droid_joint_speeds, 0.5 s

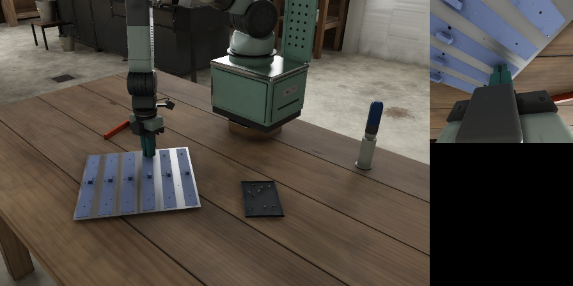R joints 21 55 13 118 -55 13 33, 395 -93 24, 0 0 -100, 15 -99 0, 6. Camera 975 748 609, -63 -61 -48, -70 72 0

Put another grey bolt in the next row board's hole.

[0.00, 0.00, 0.00, 0.00, 0.00, 0.00, 0.00, 0.81]
